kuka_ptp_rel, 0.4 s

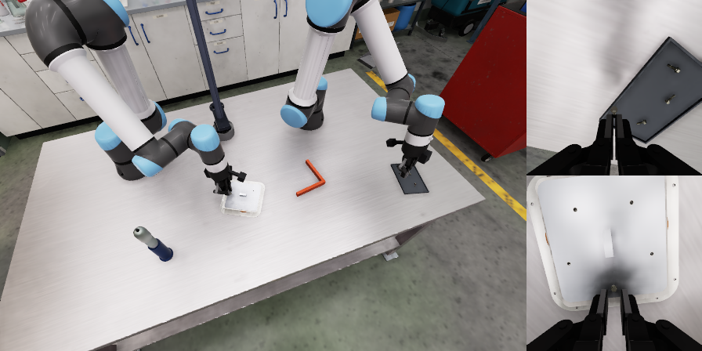R joints 33 9 131 145 88 -22, 351 -65 51, 6 7 -100, 82 -58 1, 13. L joints -39 10 129 149 84 -20, 530 594 73, 21 4 -98, -31 95 -3, 2. Camera 871 -69 829, -56 16 -81, 33 94 -4

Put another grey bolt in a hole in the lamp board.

R: PTP_REL {A1 1.20, A2 0.76, A3 -9.38, A4 -8.60, A5 0.11, A6 1.22}
R: GRIP(14.0)
L: PTP_REL {A1 6.80, A2 -0.47, A3 -4.05, A4 -15.80, A5 -2.28, A6 12.45}
L: GRIP(0.0)
